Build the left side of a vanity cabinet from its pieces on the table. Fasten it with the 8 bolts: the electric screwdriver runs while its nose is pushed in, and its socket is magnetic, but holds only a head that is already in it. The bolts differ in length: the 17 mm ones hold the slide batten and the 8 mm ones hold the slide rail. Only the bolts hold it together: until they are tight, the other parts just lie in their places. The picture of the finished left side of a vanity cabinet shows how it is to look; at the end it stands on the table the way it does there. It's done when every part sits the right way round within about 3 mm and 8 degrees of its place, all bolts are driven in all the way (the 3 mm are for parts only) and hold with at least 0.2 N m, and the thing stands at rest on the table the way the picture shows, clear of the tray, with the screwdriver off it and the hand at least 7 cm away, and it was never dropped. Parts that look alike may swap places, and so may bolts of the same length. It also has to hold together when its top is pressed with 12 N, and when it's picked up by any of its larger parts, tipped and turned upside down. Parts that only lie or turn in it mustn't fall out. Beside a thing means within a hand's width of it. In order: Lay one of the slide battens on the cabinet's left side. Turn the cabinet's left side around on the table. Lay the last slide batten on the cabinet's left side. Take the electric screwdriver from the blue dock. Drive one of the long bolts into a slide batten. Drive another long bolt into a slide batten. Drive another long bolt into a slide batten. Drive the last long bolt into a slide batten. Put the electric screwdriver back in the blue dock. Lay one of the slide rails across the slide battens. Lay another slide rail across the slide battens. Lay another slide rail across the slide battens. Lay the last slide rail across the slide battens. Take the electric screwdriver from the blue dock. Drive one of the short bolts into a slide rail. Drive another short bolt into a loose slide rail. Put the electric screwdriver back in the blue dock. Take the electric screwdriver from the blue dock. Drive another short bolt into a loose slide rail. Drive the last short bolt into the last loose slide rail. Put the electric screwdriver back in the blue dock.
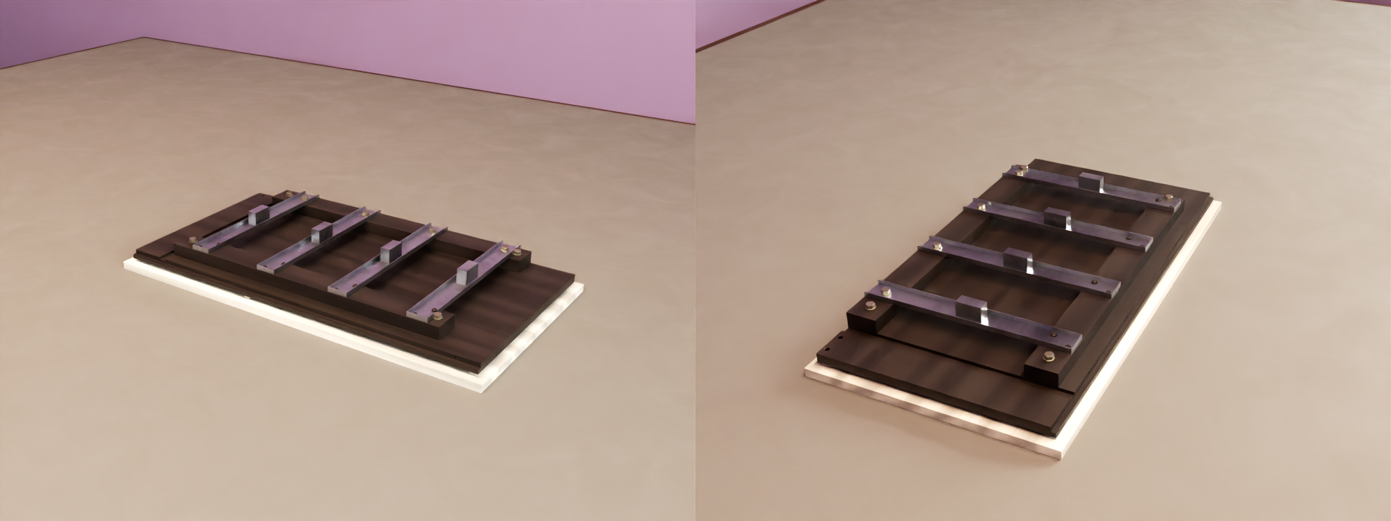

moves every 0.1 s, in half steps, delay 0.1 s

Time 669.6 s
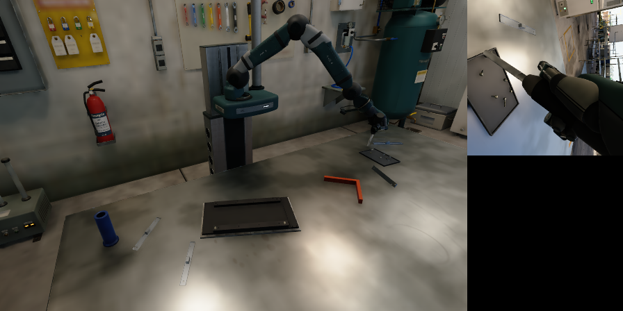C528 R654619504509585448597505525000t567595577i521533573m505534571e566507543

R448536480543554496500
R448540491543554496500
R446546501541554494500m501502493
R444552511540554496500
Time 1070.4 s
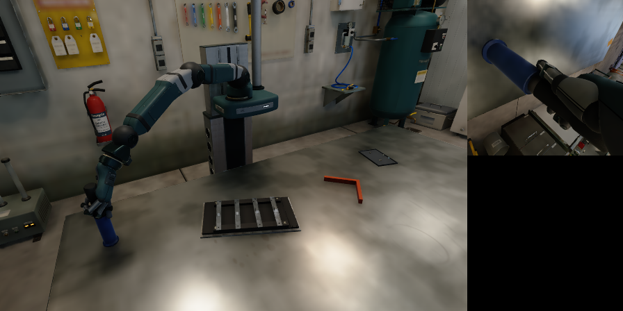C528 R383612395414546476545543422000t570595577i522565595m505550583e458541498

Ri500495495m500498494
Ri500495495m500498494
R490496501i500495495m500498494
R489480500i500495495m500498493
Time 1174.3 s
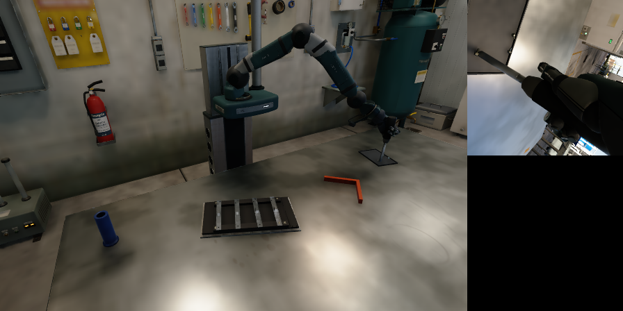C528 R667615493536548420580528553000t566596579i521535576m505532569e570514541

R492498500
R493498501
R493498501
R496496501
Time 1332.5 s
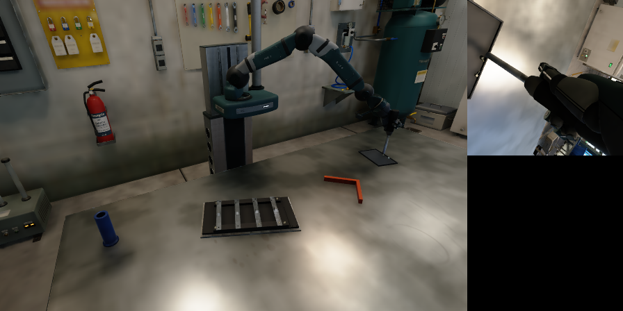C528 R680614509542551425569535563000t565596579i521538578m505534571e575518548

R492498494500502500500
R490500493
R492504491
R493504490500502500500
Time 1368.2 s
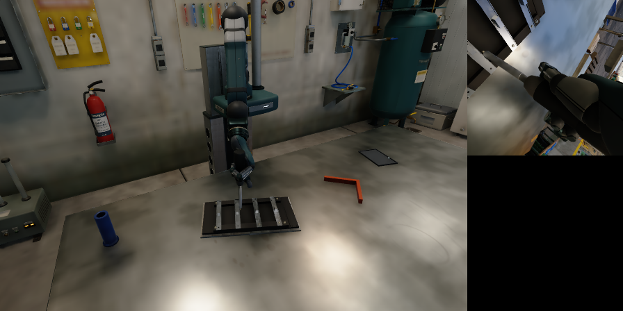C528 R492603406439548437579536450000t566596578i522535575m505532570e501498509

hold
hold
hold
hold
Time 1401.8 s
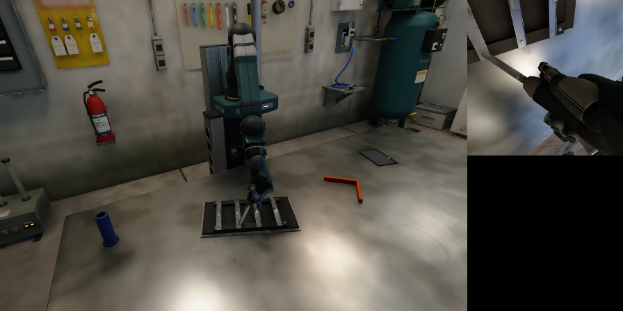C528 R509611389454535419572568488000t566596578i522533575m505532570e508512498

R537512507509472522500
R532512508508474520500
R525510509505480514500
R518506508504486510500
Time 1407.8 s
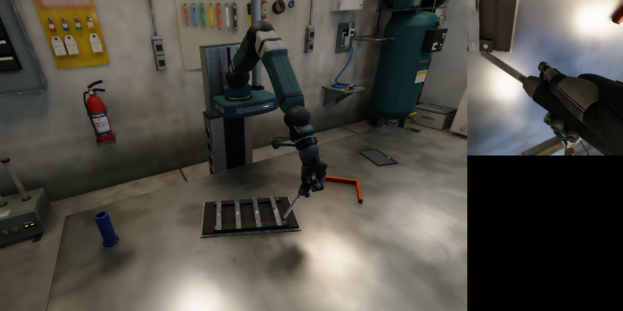C528 R557607395480534408567573512000t566596578i521533575m505532570e527510503

R602490533500492492500
R602490536502492490500
R602492539502490490500
R599494542500490492500
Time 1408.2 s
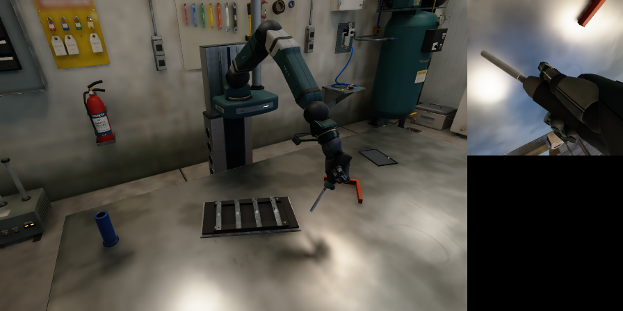C528 R580605403489535407571568517000t566596578i521533575m505532570e535510506

R593494544500490492500
R590496547502492490500
R587496550503492492500
R586494554503492492500
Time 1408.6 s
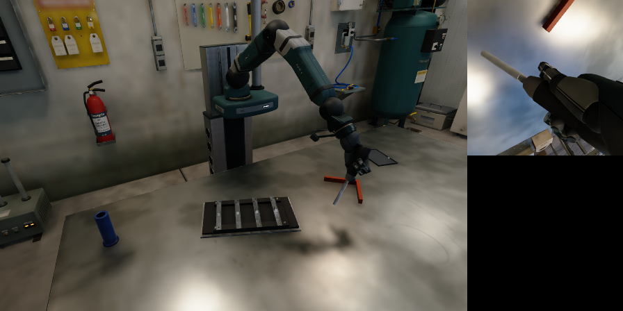C528 R596605410495536407574564521000t566596578i521533575m505532570e541510510

R586490557503490492500
R588490560503490492500
R590492561503490492500
R588496565505490490500
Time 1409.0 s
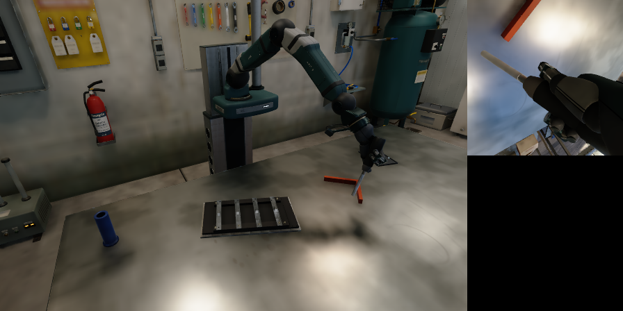C528 R617603423505538408576559528000t566596578i521533575m505532570e548510515

R587498570505490490500
R582496571505490490500
R578496572506490492500
R574498576506490492500
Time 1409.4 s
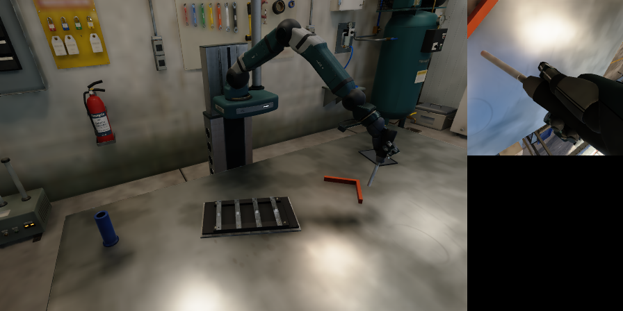C528 R631603436512540409578553533000t566596578i521533575m505532570e554510521

R572500580506490492500
R569500583506490492500
R565498584506490492500
R559496584504490493500
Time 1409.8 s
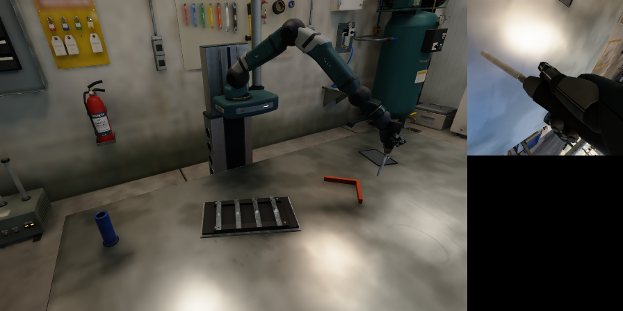C528 R647603454521542412578547541000t566596578i521533575m505532570e559510527

R555494585504490493500
R554494587507490493500
R555494588507490493500
R556494590507490493500
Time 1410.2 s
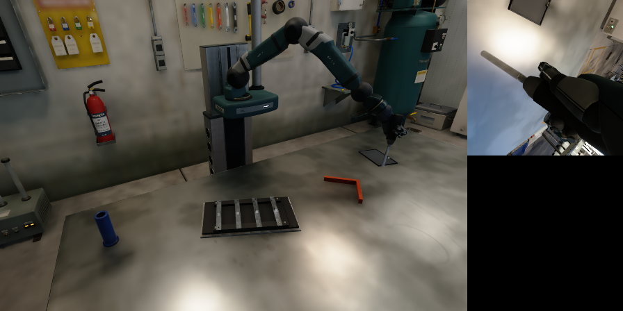C528 R657602469528544414578542547000t566596578i522533575m505532570e563509534

R553496592507490493500
R552496594507490493500
R549498597507490493500
R546500596507490493500
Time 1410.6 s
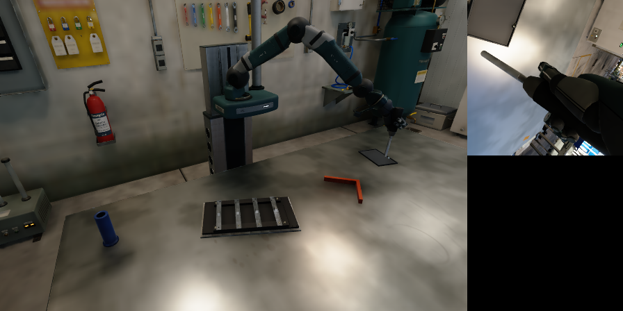C528 R669602488536546419576536554000t566596578i521533575m505532570e567509541

R535512588507492493500
R527526576507492496500
R518540552506494497500
R510542526
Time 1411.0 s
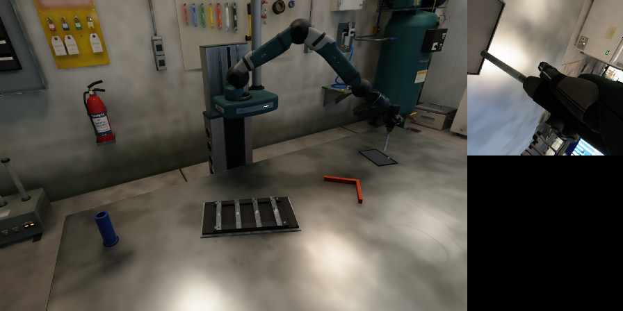C528 R675607502542548422574531559000t566596578i521533575m505532570e570512546

R503532509
R498514504
R498502504
hold
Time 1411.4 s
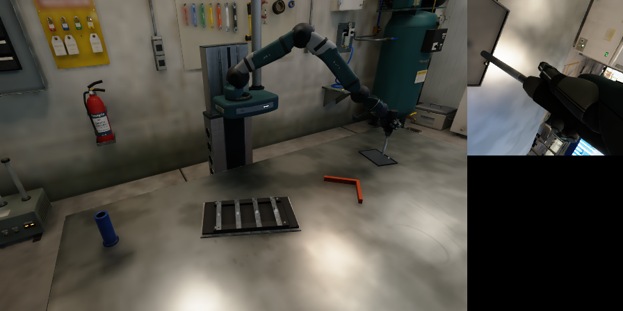C528 R675612503542547423574531559000t566596578i522533575m505532570e572515546

hold
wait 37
R501498499501500501500
R512498486501502501500
R524498473
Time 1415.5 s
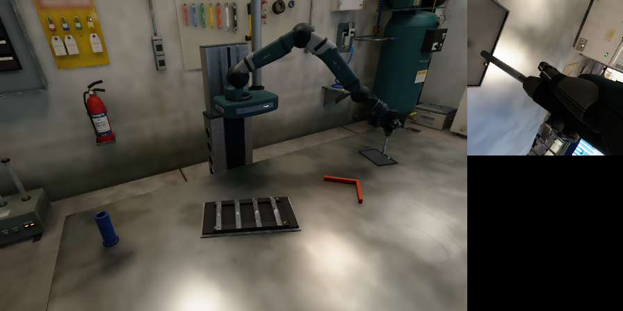C528 R676612503542548423574531559000t566596578i522533575m505532570e573516546

R527500467500504500500
R522506471
R512510483
R504514496
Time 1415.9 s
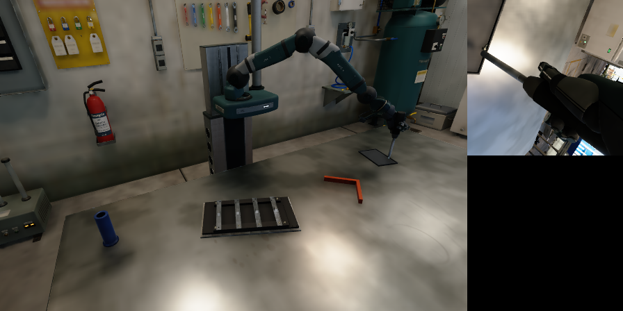C528 R680613496540548422576531557000t566596578i521533575m505532570e575521543

R500512503
R499510501
R499506501
R500504503
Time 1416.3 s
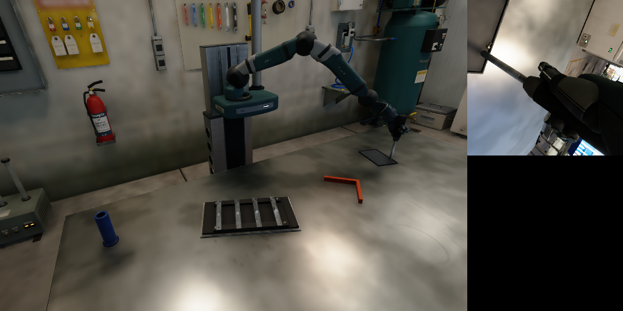C528 R681615496540547421576531557000t566596578i521533575m505532570e575523543

R500502503
hold
hold
hold
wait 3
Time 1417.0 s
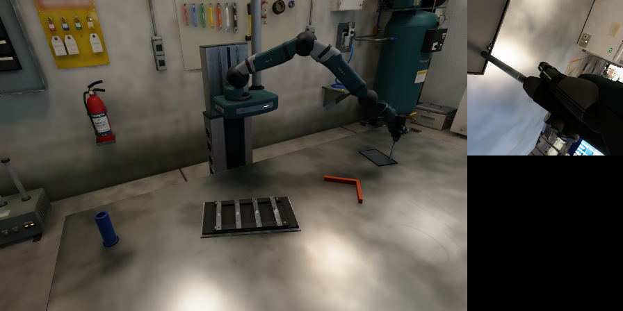C528 R681615496540548422576531557000t566596578i521533575m505532570e575523543

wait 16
R501494501
R506484503
R511480506
R515490510501498499500
R514502509
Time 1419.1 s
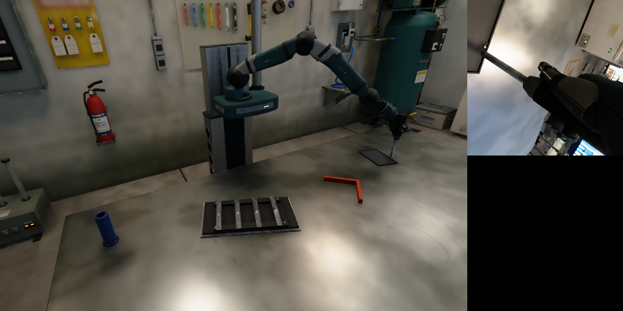C528 R682613497540548422575531558000t566595578i522533575m505532570e576523544

R507506504
R500502503
R496498504
R493498504
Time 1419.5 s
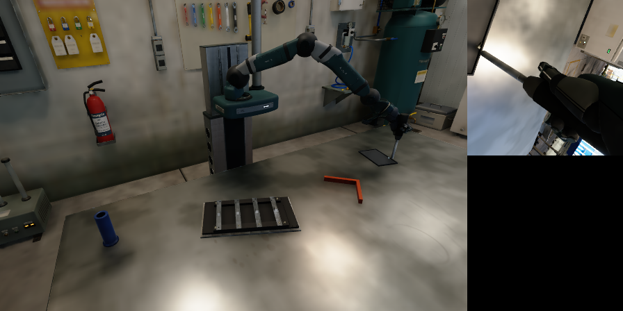C528 R683614498541548422575531558000t566595578i522533575m505532570e576523544

R490498504501500501500
R490500504
R491498503
R496496501
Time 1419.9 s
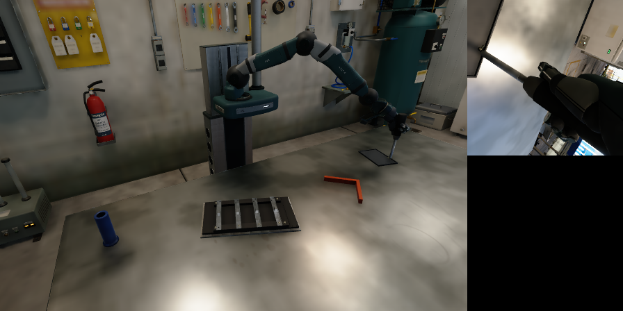C528 R682614498540548422575531558000t566595578i522533575m505532570e575522544

R499494499
R499490501
R497482506
R488484517
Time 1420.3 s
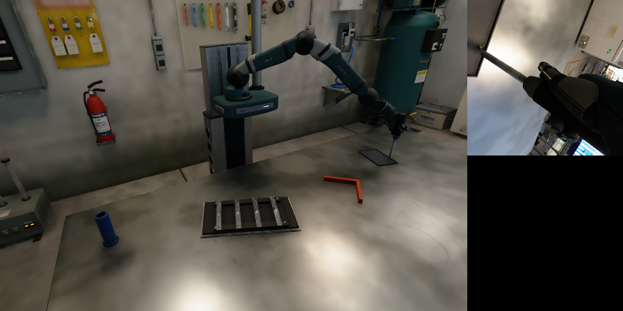C528 R681613498541548422575531558000t566595578i522533575m505532570e575520544

R478494529500498500500
R472502534500496500500
R473502533501496501500
R482498525
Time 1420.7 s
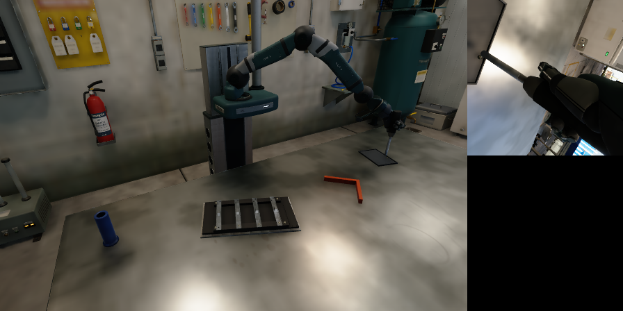C528 R676612504542548423574531560000t566595578i522533575m505532570e573515547

hold
hold
hold
hold
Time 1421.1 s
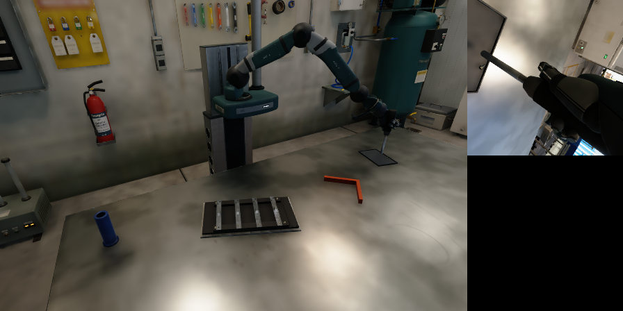C528 R675612506542548423574531560000t566595578i522533575m505532570e572514547

hold
hold
hold
hold
R499498501
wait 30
R507498490
R516496474500502500500
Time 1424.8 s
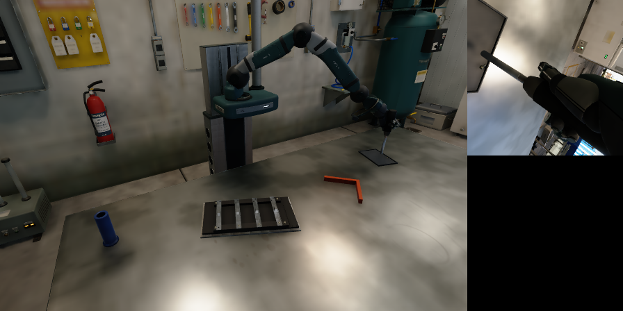C528 R676612504542548423574531560000t566595578i522533575m505532570e573515547

R520498468500504500500
R515502475
R509506486
R504508493
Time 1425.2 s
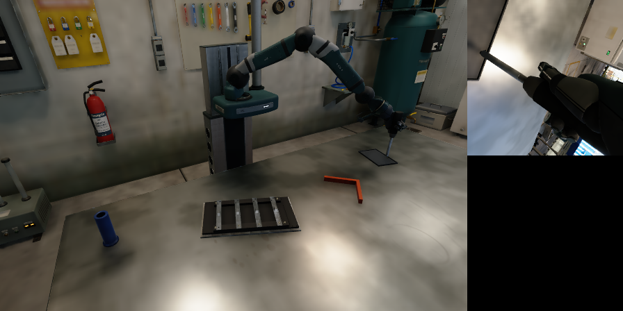C528 R679613499541548422575531558000t566595578i522533575m505532570e574519545

R501508499
R500504503
R497504511
R495504521500498500500
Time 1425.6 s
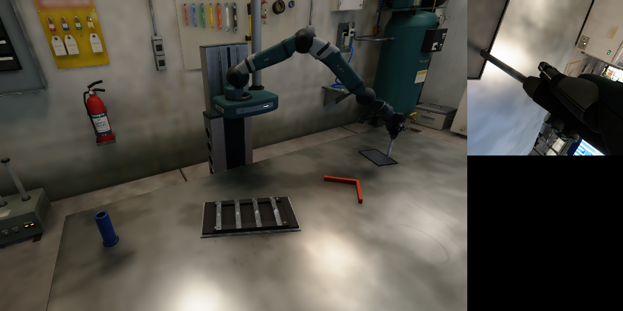C528 R679614500541548422575531559000t566595578i521533575m505532570e574520545

R493502528500496500500
R495498532500496500500
R495498535500496500500
R495498535500496500500
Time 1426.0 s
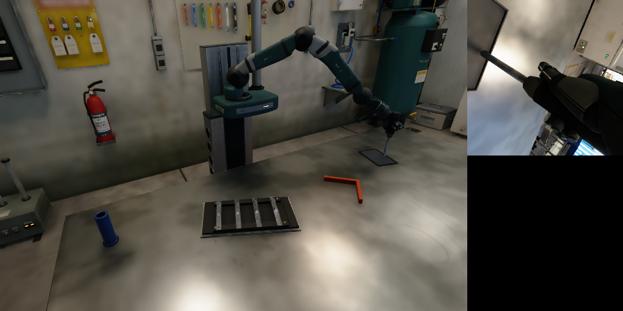C528 R678614506543548424573531561000t566595578i521533575m505532570e574517547

R495498535500496500500
R495498532500496500500
R493498534500496500500
R492496535500496500500
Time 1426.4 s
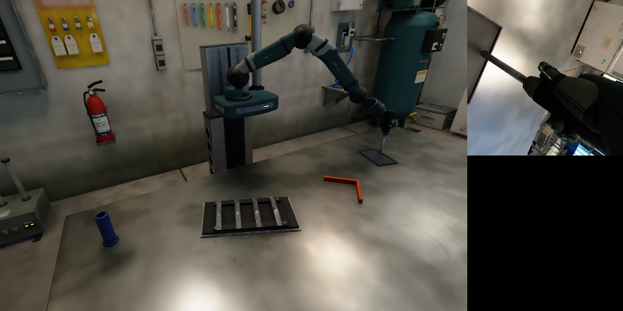C528 R677614513546548425571531563000t566595578i521533575m505532570e574515550

R492496535501496501500
R493498534501496501500
R493500531500496500500
R495498524500496500500
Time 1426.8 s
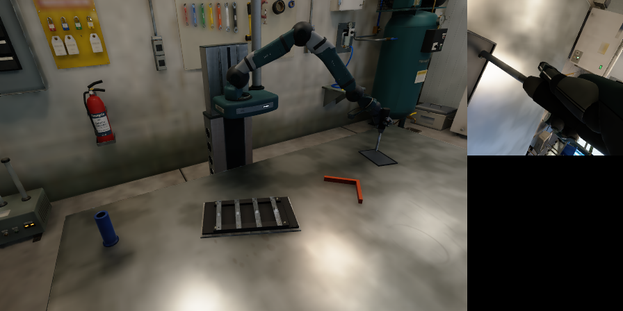C528 R676614520548548427569531566000t566595578i521533575m505532570e573513553

R495498518
R497498514
R500498511501498501500
R500498508
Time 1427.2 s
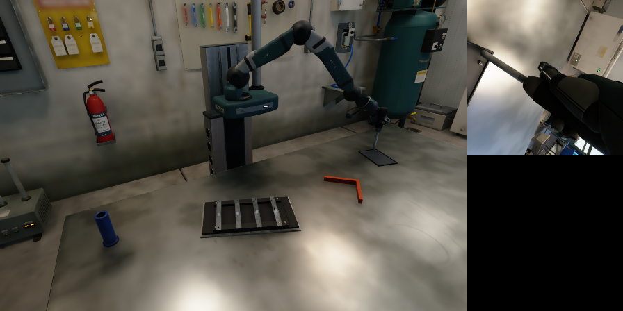C528 R675614522549548427568531567000t566595578i521533575m505532570e573512554

R498498507
hold
R500492503
R499486501
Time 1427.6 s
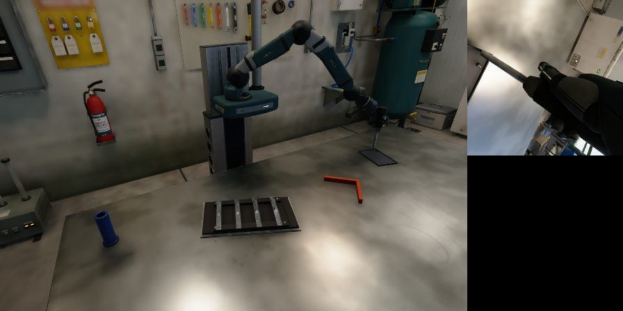C528 R675614523550548428567531567000t566595578i521533575m505532570e573512554

R490484507
R480488516501498499500
R475494523
R475498523501498501500
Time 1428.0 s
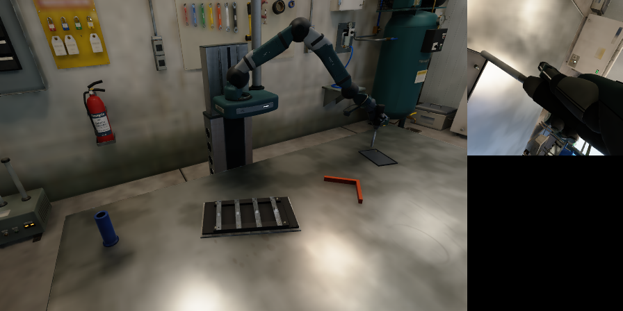C528 R671611526551548428567531568000t566595578i521533575m505532570e571508555

R481498515501498501500
hold
hold
hold
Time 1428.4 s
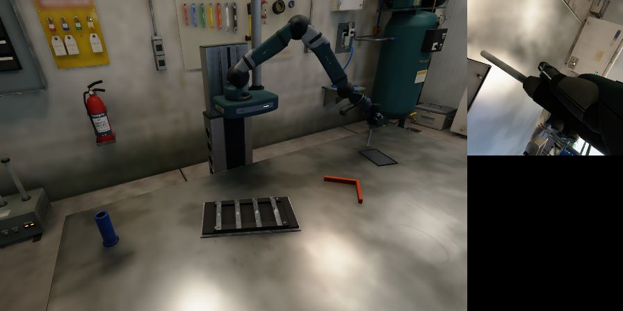C528 R670611528551548429566531568000t566595578i521533575m505532570e570507556

hold
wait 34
R506498497500500500500
R522500482500502500500
R534502469500504500500
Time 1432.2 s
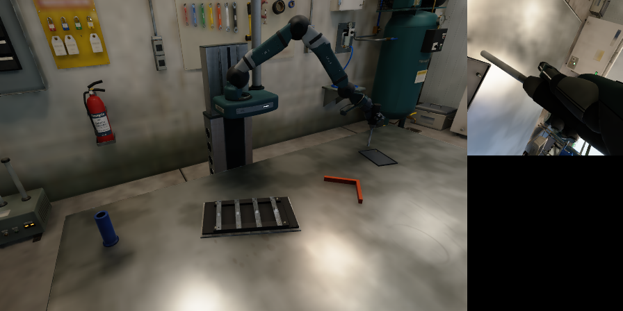C528 R673612525550548428567531567000t566595578i521533575m505532570e570508555

R535504467
R529506476500502500500
R516510491
R504512499
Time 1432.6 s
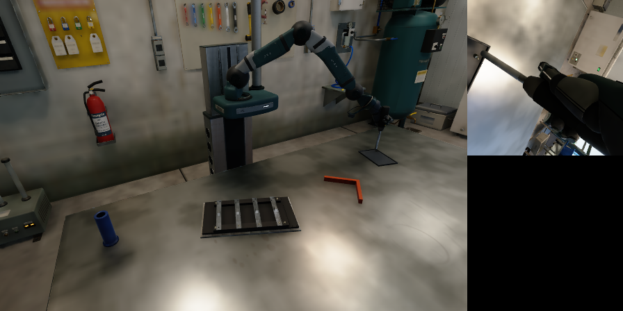C528 R678614520549547427568531566000t566595578i521533575m505532570e573514553

R500510503503500500500
R499506501
R494504497
R493500493500502500500
